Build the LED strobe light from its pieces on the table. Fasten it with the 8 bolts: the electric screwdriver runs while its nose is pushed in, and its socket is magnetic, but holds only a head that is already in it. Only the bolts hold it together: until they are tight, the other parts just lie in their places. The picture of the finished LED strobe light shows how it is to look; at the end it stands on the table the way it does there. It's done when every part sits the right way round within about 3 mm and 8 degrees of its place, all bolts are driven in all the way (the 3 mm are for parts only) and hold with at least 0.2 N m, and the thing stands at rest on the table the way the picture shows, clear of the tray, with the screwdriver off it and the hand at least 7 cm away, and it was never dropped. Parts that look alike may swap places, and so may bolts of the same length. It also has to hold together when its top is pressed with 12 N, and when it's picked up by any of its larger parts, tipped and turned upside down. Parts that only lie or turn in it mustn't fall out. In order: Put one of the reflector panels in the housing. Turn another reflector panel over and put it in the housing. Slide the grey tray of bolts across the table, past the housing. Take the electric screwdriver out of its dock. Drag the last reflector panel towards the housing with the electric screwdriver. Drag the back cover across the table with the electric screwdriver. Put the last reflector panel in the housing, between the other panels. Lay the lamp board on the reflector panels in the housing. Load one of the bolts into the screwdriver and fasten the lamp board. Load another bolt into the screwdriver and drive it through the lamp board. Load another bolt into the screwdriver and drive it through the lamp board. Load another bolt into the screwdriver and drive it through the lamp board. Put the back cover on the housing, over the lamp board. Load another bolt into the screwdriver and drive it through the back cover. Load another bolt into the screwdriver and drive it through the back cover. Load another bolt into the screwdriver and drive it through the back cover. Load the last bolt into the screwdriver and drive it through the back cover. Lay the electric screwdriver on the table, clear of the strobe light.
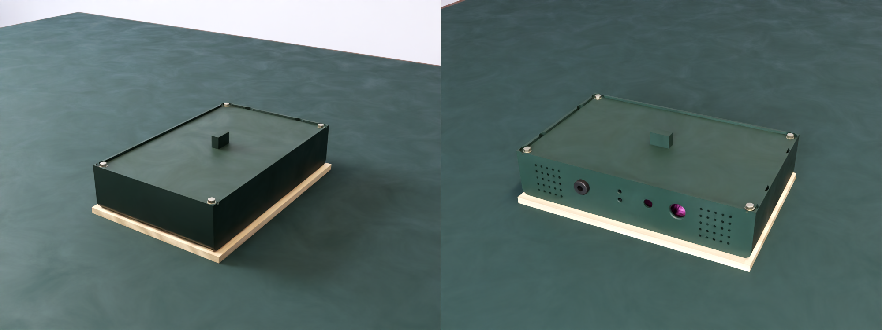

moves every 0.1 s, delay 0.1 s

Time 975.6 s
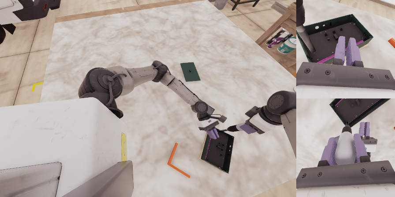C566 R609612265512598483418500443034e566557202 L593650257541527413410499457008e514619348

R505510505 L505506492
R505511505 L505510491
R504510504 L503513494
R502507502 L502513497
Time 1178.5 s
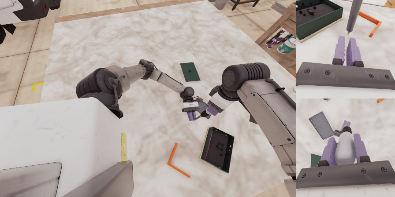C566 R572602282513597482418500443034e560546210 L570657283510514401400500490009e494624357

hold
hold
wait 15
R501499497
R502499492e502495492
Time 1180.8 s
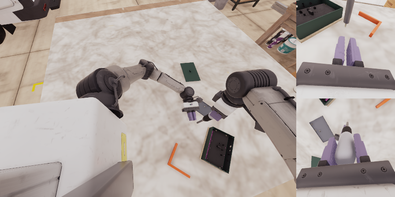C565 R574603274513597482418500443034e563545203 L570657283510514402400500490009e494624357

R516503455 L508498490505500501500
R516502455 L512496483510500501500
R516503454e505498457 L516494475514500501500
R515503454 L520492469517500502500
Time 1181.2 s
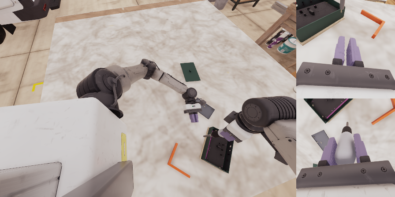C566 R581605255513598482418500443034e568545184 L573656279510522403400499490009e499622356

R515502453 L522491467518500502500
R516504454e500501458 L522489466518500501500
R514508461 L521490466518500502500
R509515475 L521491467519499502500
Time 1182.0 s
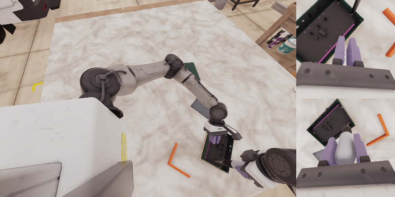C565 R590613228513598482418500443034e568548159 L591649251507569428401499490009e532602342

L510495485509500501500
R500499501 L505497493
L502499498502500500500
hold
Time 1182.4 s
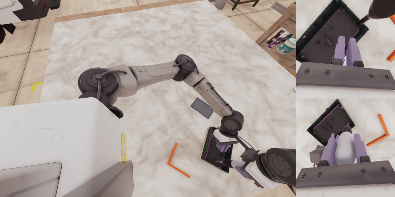C566 R590612228513597482418500443034e568548159 L595646244506578438401499490009e541595333

hold
hold
L500500500
hold
hold
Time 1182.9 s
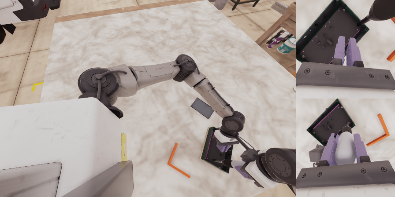C566 R590612228512598482418500443034e568548159 L596646244506579439400500490009e541595333

hold
hold
hold
hold
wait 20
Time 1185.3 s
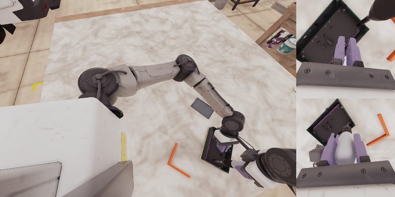C566 R590612228512598482418500443034e568548159 L596646244506579439400500490009e541595333

hold
hold
hold
hold
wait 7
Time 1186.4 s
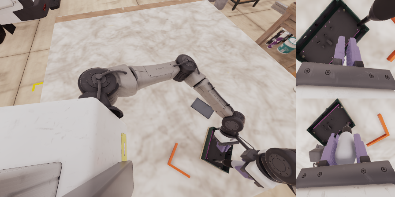C566 R590612228512598482418500443034e568548159 L596646244506579439400500490009e541595333

hold
hold
hold
hold
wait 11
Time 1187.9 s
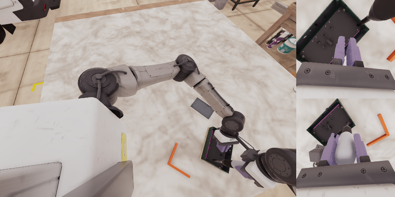C566 R590612228512598482418500443034e568548159 L596646244506579439400500490009e541595333

hold
hold
hold
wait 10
R499502499 L500502498
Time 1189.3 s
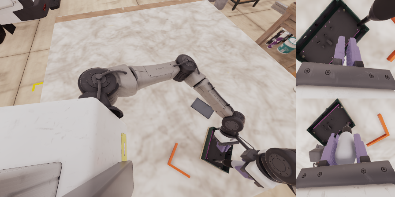C566 R590612228512598482418500443034e568548159 L596646244506579439400500490009e541595333

R497505496 L501504495
R495509494e500501495 L501510490
R495511492 L501516484
R496510494 L501523480
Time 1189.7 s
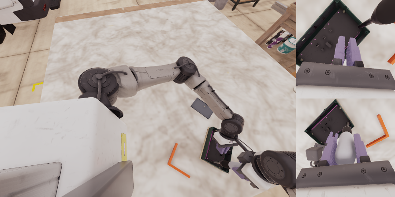C565 R588617226513598482418500443034e568550157 L596651240506579439400499490009e542598329

R499508497 L501528480
R500505499 L502526485
R500503500 L502522492
R500502500 L502515498
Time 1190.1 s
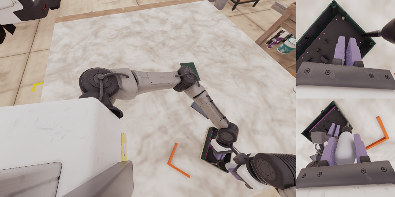C566 R588619225512598482418500443034e569551157 L596660233506579439400499490009e543603323

R500502500 L501509500
R501502500 L500503501
R501502500
R500503500
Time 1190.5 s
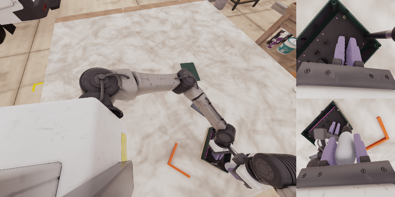C566 R588620225512598482418500443034e569552157 L597664233506579439400500490009e543606321

R500504500 L500500500
hold
hold
hold
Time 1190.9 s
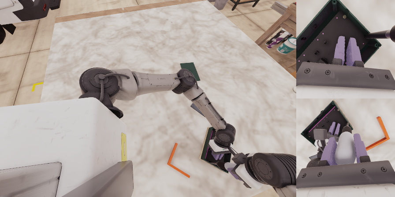C566 R588621225512598482418500443034e569552157 L597664233506579439401500490009e543606321

hold
hold
hold
hold
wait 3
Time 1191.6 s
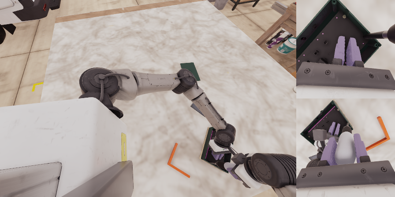C566 R588622225512598482418500443034e569553157 L597664233506579439401500490009e543606321

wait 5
R500500500
R500502499
R500504499
R500505499
R500505499
R500505499
R500505500
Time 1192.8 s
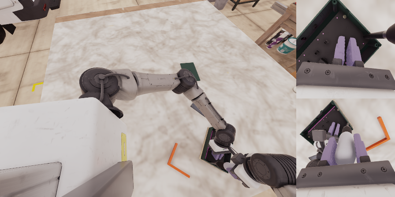C566 R588622225512598482418500443034e569553157 L597664233506579439401500490009e543606321

hold
hold
hold
R499505499
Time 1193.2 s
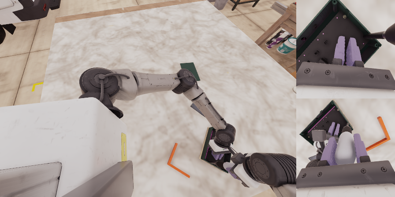C566 R588623225512598482418500443034e569553157 L597664233506579439401500490009e543606321

hold
hold
R500504500
hold
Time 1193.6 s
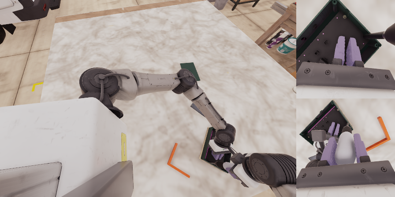C566 R588623225512598482418500443034e569553157 L597664233506579439401500490009e543606321

L500501500
hold
L500502499
R500505500
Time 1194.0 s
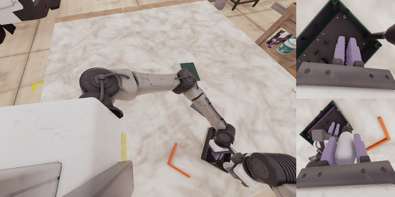C566 R588623225512598482418500443034e569553157 L597664233506579439401500490009e543606321

R499505499 L500502500
hold
L499502500
R500505500 L499502500
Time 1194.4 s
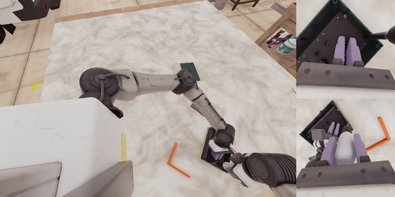C566 R588623225512598482418500443034e569554157 L597665233506579439401500490009e543607320

hold
L500501500
L500502500
hold
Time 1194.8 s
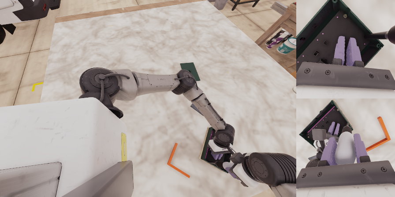C566 R588623225512598482418500443034e569554157 L597665233506579439401500490008e542607320

R500505499
hold
R500505499
hold
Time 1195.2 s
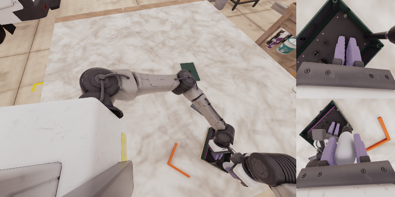C566 R588623225512598482418500443034e569554157 L597665233506579439401500490008e542607320

hold
R499505500
hold
hold
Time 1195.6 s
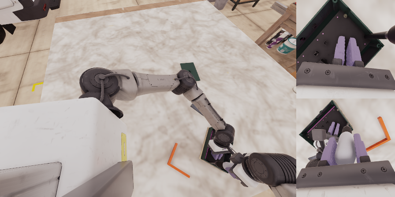C566 R588623225512598482418500443034e569554157 L597665233506579439401499490008e542607320

hold
hold
hold
L499502500
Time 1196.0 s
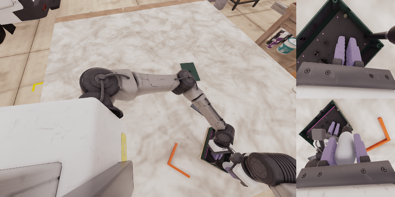C566 R588623225512598482418500443034e569554157 L597665233506579439401499490008e542607320

hold
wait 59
R500503500
R500501499
R499498499
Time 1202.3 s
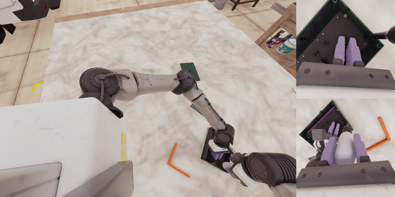C566 R588623225512598482418500443034e569554158 L597665233506579439401500490008e542607320

R499495499
R500493500
R501490500
R500491500e499492501
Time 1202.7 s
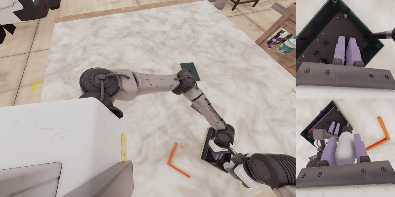C566 R588621225513598482418500443034e569552157 L597665233506579438401500490009e542607320

R499494500
hold
hold
hold
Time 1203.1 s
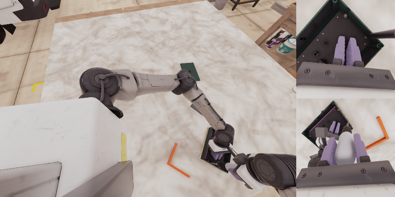C566 R588619225513598482418500443034e569551157 L597666233506579438401500490009e542607320

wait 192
R500498501 L499501500
R501493502 L499496502
R501486502 L499488504
R500474499 L501474508e503484513
R499467492 L501466514
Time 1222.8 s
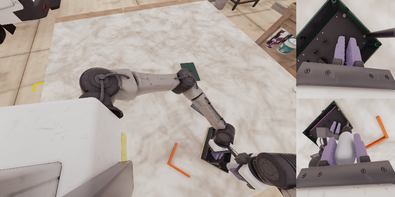C566 R588617225512598482418500443034e569550157 L596663234506579439400500490009e543606321

R498472477e490483476 L499469527
R495481463 L497477539
R493488455 L495484546e483487535
R493489454 L495487547
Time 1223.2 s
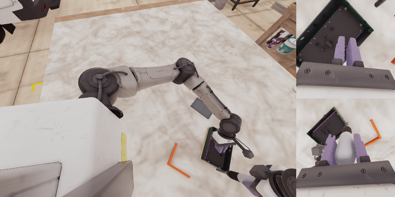C566 R586604214513598482418500443034e563542142 L596649247506579439401500490009e538596337

R495489453 L497492548502500501500
R495490452 L497496548504500501500
R494490451 L497497548505500501500
R493489452e471500457 L497500550506500501503
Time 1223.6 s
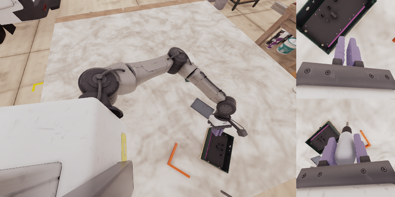C565 R584601196512598482418500443034e556543128 L594647266506580441401500490009e532594346

R493489453 L498501551507500501500e485488521
R493490455 L499502550508500501504
R495492463 L500501550508500501500
R496494473500499500500 L499502549507500501500
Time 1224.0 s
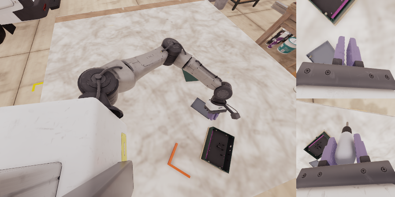C566 R581596174512598482418500443034e541544107 L593646290505587450401500490013e524589357

R497496485 L499500549507500500500
R498498494 L499500550508500500500e488490512
L499499550508500501500
R501499500 L498500550508500501504
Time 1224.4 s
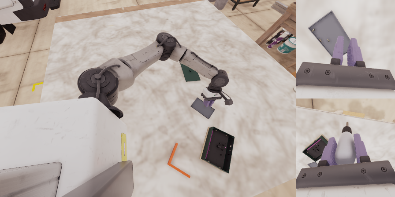C566 R579595168513598482418500442034e538545104 L593647308505591459401500490013e519586361

L497501550507500501500
L497500549507500501505
L498500549508500501500
L499500551508500501506e493492506
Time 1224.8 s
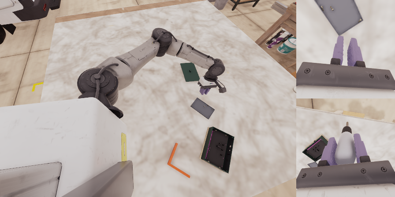C566 R579595168512598482418500442034e538545104 L592647332503595470401500490017e513584366

L499501551507500501500
L498501550507500501500
L498501549508500500500
L499502548508500500503
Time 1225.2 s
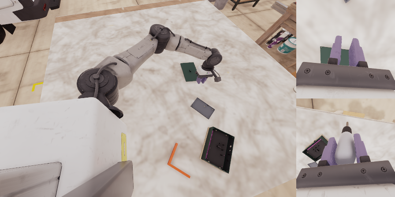C566 R580595168513598482418500442034e538545104 L591647354502598480401500490019e511581368

L500502549508500501500
L500501550508500501500e505497497
L499500550508500501500
L499500548507500500500
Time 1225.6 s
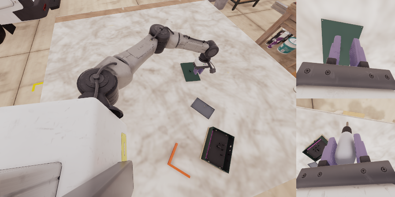C566 R580595168513598482418500442034e538545104 L591647373501599490401500490022e512581367

R500499500 L499502539506500500500
L499501528505500500505
L501501515
L501500506
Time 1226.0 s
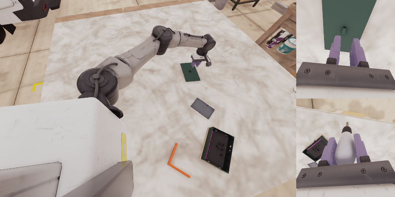C565 R580595168512598482418500442034e538545104 L590648390501600498401500490022e515582365

L501500501
L501500500500500500505
L501500500500500500497
hold
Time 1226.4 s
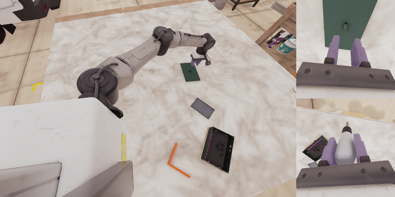C566 R580595168512598482418500442034e538545104 L590648392501600499401501490027e516582364

hold
hold
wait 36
L500502500
L500506500
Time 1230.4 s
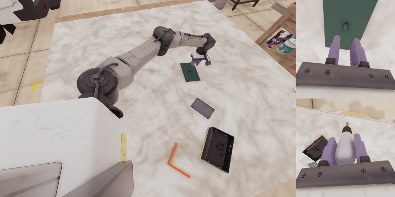C566 R580595168513598482418500442034e538545104 L590648392501600499401501490024e516582364

L500513500
L500521501
L500528501
L500531501
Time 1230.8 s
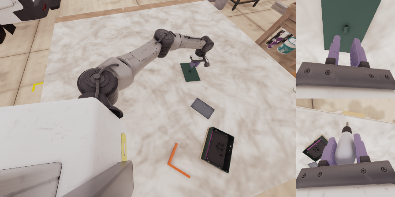C565 R580595168513598482418500442034e538545104 L590653392501600499401501490024e517585363

L500528501
L501522501
L501515500
L501512500
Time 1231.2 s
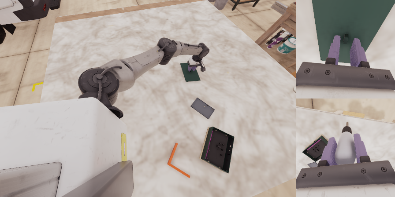C566 R580595168512598482418500442034e538545104 L590665392501600499401501489024e522593357

L501508500
L500506500
L500503500
hold
